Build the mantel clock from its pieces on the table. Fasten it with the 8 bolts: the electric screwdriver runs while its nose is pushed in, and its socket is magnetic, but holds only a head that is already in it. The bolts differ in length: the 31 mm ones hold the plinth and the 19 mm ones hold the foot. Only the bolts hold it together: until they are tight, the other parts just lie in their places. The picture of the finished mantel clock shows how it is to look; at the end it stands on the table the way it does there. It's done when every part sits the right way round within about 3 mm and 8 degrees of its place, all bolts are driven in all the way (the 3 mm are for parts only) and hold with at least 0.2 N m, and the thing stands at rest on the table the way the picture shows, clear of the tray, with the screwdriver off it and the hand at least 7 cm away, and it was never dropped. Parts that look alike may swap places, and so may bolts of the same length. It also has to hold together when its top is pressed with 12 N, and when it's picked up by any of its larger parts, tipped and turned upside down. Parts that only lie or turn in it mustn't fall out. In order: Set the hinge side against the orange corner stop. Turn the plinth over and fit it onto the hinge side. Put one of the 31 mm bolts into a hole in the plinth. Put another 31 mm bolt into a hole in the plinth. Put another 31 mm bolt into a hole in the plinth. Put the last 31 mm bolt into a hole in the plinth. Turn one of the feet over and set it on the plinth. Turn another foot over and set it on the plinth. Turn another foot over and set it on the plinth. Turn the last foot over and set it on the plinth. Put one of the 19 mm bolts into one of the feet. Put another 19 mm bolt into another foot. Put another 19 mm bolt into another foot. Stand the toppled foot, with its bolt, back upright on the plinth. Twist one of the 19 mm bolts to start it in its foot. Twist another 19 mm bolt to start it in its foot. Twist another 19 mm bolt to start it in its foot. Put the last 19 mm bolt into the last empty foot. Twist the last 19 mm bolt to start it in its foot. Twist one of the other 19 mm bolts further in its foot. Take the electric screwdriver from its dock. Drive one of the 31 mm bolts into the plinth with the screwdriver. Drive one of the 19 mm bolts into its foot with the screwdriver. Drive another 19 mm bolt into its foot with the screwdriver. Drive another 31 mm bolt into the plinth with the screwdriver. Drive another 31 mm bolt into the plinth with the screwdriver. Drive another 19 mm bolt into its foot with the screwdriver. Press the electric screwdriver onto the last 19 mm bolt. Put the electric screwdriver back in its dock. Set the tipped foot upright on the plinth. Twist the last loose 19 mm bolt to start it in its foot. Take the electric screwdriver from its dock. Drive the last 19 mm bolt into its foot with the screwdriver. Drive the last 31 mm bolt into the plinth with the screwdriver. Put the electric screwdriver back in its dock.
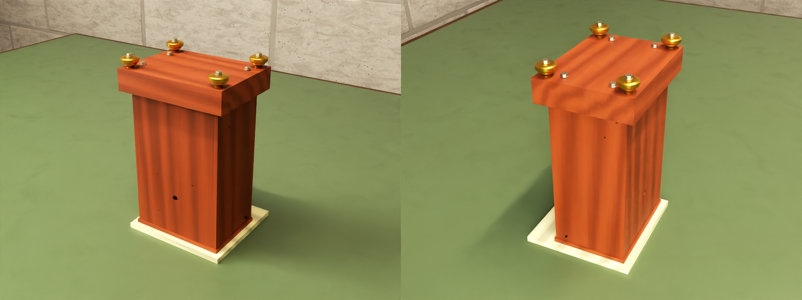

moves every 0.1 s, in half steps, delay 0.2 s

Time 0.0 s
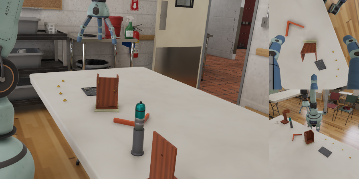C516 R466530530500600500412500548142t500418647i571541647m429541647e416460459

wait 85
R500502500
Re501490502
Re501480502
Re501474502
Re502472504
R500502500e504468505
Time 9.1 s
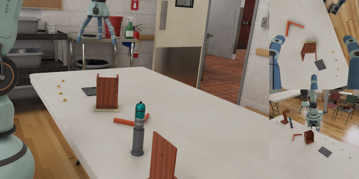C516 R466530530500600500412500548142t500418647i571541647m429541647e416456459

Re504464505
Re505460507
R500502500e506456508
Re507454510
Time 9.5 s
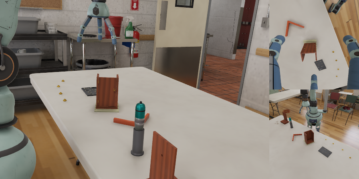C516 R466530530499600500412500548142t500418647i571541647m429541647e417448461

Re507454510
Re507456512
Re509458511
R500498500e507462510
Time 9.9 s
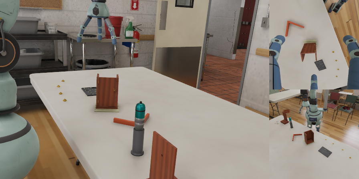C516 R466530530499600500412500548142t500418647i571541647m429541647e418438463

Re507468510
Re506476508
R499498498
Re503488503
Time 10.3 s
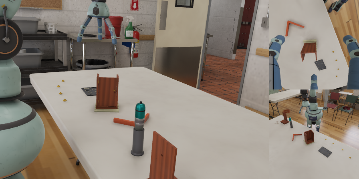C516 R466530530499600500412500548142t500418647i571541647m429541647e420431465

hold
hold
hold
hold
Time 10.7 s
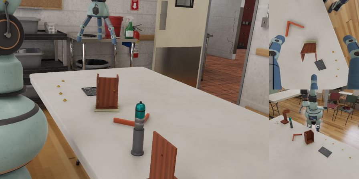C516 R466530530500600500412500548142t500418647i571541647m429541647e420430466

hold
R501498502
hold
R499500503
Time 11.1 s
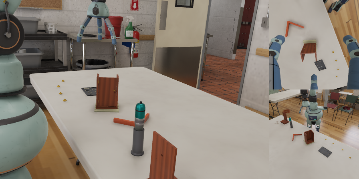C516 R465530530500600500412500548142t500418647i571541647m429541647e420430466

R494498502 B500499498
R493498503500498500500 B500499496
R492498506 B500498495
R487500510500498500500 B500497493
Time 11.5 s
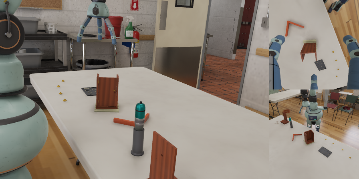C516 R465530530500600500413500548142t500418647i571541647m429541647e420430465

R485500511500496500500 B500497492
R482500510500496500500 B501497490
R477500512500496500500 B501496489
R474500516500494500500 B500495487
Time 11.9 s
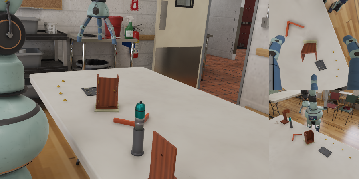C516 R466530530500600500412500548142t500418647i571541647m429541647e421430465

R474498516501494502500 B500495486
R471498515501494502500 B500495484
R469500518500492500500 B501494483
R466500521500492500500 B501493482
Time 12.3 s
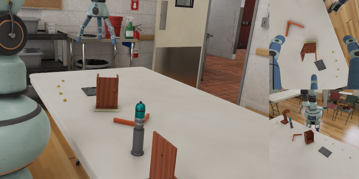C516 R465530530499600500412500548142t500418647i571541647m429541647e423430464

R466500521500492500500 B501493481
R463500520500492500500 B500493480
R458500523500492500500 B500493479
R458498525501492502500 B500492479
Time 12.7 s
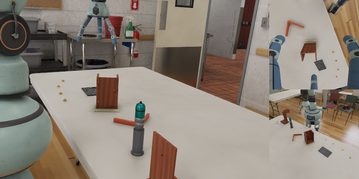C516 R466530530500600499412500548142t500418647i571541647m429541647e425430463

R458500525501490502500 B501492478
R460500524500490500500 B501492477
R458500525500492500500 B501492477
R453500527501490502500 B501491476
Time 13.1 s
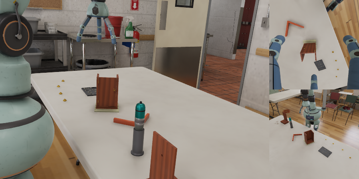C516 R465530530500600499412500548142t500418647i571541647m429541647e428430461

R455500526503490501500 B500491476
R455500526502490499500 B500491476
R454498524500490500500 B501492476
R455498526501490502500 B501492476
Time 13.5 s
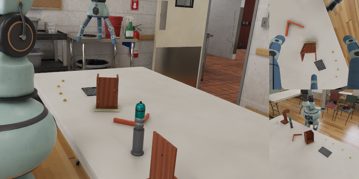C516 R466530530500600500412500548142t500418647i571541647m429541647e431430459

R455500528501492502500 B500492476
R456500523500492500500 B500491476
R457500521500490500500 B501492477
R458500523501490502500 B501492478
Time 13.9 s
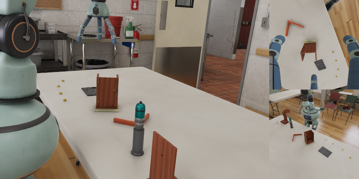C516 R465530530500600500412500548142t500418647i571541647m429541647e433430458

R459500526501492502500 B501492479
R460500524500492500500 B500492479
R463500520500492500500 B500493479
R465500520500492500500 B501494481
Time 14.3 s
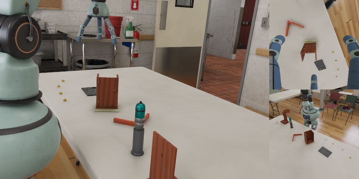C516 R466530530500600500412500548142t500418647i571541647m429541647e436430457

R465500520500492500500 B501494482
R469500520501494502500 B500494483
R472500516501494502500 B500494485
R471500515500494500500 B501494486
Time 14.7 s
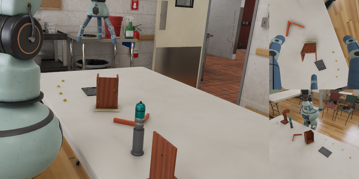C516 R466530530500600499412500548142t500418647i571541647m429541647e438431456

R475500513500494500500 B501495487
R480500513 B500496488
R481500512500496500500 B500497490
R482500510500496500500 B500497491
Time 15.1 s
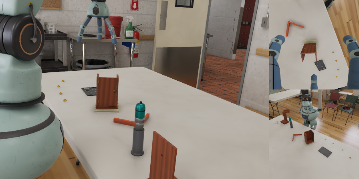C516 R466530529500600500412500548142t500418647i571541647m429541647e439431455

R486500508 B500497493
R492500506501498502500 B500498495
R494500502 B500499496
R494500502
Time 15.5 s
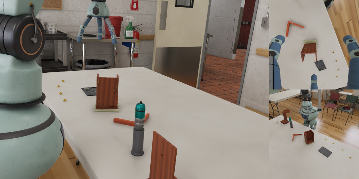C516 R466530529500600500412500548142t500418647i571541647m429541647e440431455

hold
hold
hold
hold
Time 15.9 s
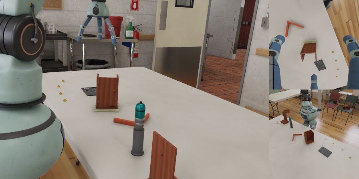C516 R465530529499600500412499548142t500418647i571541647m429541647e440431455

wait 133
R502504504500502500500
R502510510500508500500
R503516518498514501500
R505522526498518501500
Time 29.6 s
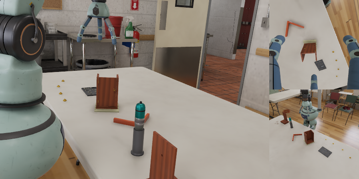C516 R466531530499600500414499551142t500418647i571541647m429541647e440432456

R506528534498524501500
R507532541497530499500
R507536543497532499500
R509538546500534500500
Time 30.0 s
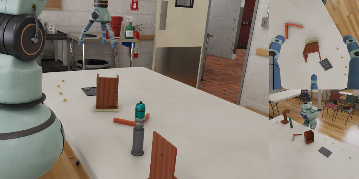C516 R467536537499600498424501565142t500418647i571541647m429541647e443436465

R511538545500534500500
R510538544499534498500
R510538544501534497500
R510538544502534499500
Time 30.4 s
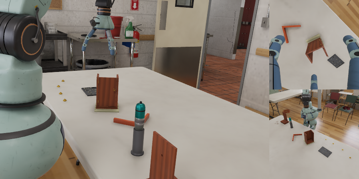C516 R469545547498600496444502583142t500418647i571541647m429541647e446443476

R510536544502534499500
R511536545502534499500
R510534544504532498500
R507534541503530497500
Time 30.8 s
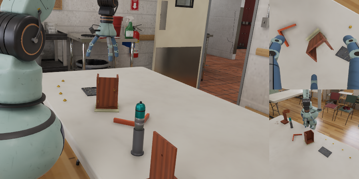C516 R472553557498600497467502595142t500418647i571541647m429541647e449451485

R505532537503528497500
R505530533504524498500
R506530524504518500500
R503532512502510499500
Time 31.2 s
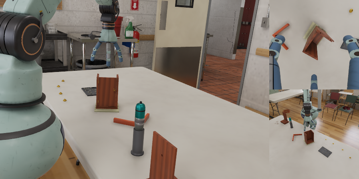C516 R473560565500600499488501599142t500418647i571541647m429541647e450459492

R502526504
hold
hold
hold
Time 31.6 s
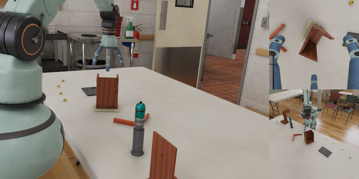C516 R474565567500600499493501600142t500418647i571541647m429541647e451462494

hold
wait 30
R500506500
R500522500
R499538498501498502500
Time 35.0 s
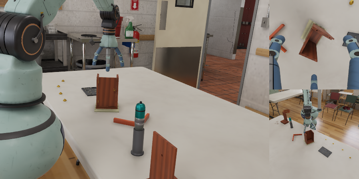C516 R474566567500600500493500600142t500418647i571541647m429541647e451462494

R501548497
R501552497
R500550500
R500542500
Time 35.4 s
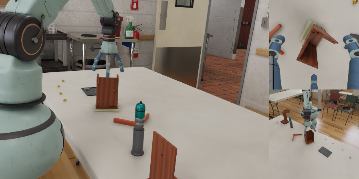C516 R474575567499600500492500600142t500418647i571541647m429541647e452466497

R499534498
R499524498
hold
R500502500
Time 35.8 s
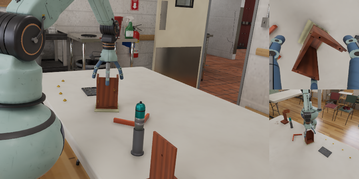C516 R473583567499600500492500600142t500418647i571541647m429541647e453470499

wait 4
Rt500504500i496498500m504498500
Rt500512500i490494500m510494500
Ri490494500m510494500
Rt500510499i491495499m509495499
Rt500507500i491495500m509495500
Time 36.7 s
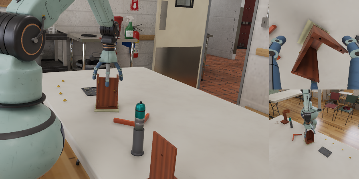C516 R473583567499600500492500600132t500426647i564537647m436537647e453470499

Rt500506500i501501500m499501500
Rt500505500
Rt500506500
Rt500507500
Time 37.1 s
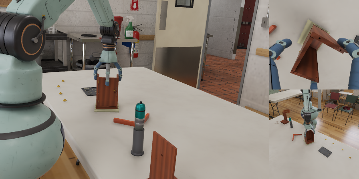C516 R473583567499600500492500600120t500435647i561534646m439534646e453470499

Rt500507500
Rt500505500
Rt500503500
Rt500502500
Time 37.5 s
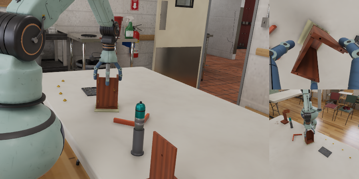C516 R473583567499600500492500600117t500443647i562536647m438536647e453470499

Rt500502500
Rt500502500
Rt500494500
Rt500496501i492495502m508495502
Rt500505500i480489502m520489502
Rt500518499i469482500m531482500
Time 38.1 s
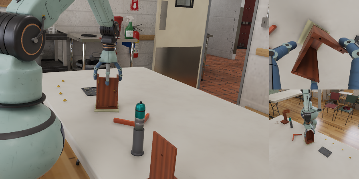C516 R473583567499600500492500600116t500442647i561535647m439535647e453470499

Rt500519498i468483499m532482499
hold
Rt500506499
Rm532488499
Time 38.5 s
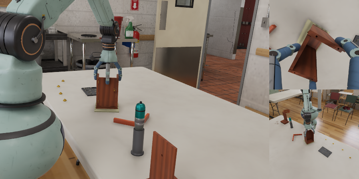C516 R473583567499600501492499600099t500457646i558528647m441528647e453469499

hold
hold
Ri468488499
hold
hold
hold
R501504497m532489499
hold
hold
Ri468489499
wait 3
R500496496
R502478495498498501500
R508464492500492500500
R515462489500482500500i468490499m532490499
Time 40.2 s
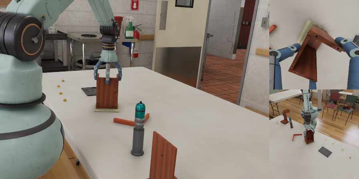C516 R474581566499600500491500600099t500456646i558527648m442527648e453468498

R523474482498474501500
R528488479498468501500
R531496476498464501500
R532498473498464501500
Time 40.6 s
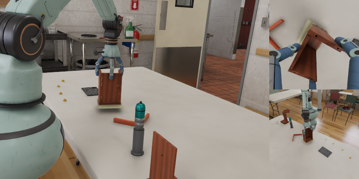C516 R478576563499600500473500596099t500456646i558527648m441527648e455465495

R530498474500464500500m533491499
R530500474500466500500
R530500474500466500500
R531498476500464500500
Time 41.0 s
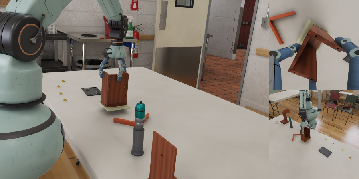C516 R485576557498600499448500585099t500456646i558527648m442527648e458463492

R531498476500464500500i468491499
R531498476500466500500
R532498473500466500500
R530496474500464500500
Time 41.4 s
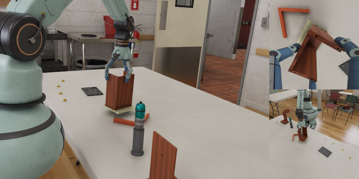C516 R492576551498600499427499568099t500456646i558527648m442527648e462462489

R528496475500466500500
R526498476500470500500
R525502478500472500500
R523506482500478500500
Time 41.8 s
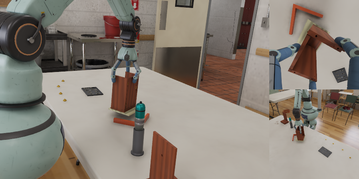C516 R499576546498600499411499546099t500456646i558527648m442527648e465461486

R516514482499484498500
R509520485
R504518489500498500500
R502508495m533492499
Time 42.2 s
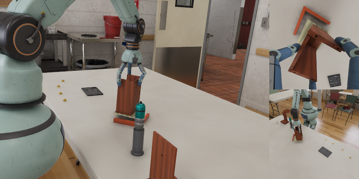C516 R502579542498600499406499535099t500456646i558527648m442527648e467461485

hold
hold
hold
hold
Ri467492499
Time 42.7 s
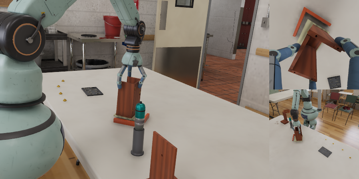C516 R502580541498600499406499535099t500456646i558527648m442527648e468462485

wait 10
R501504491501498497500
R503508481500498496500
R503508477499498494500
R502504480
R502502484499500498500
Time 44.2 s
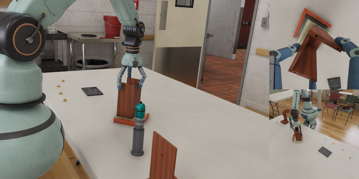C516 R503581539500600499406501534099t500456646i558527648m442527648e467460484

R505500487
R506498489499500498500m534493499
R504498489
R501498493
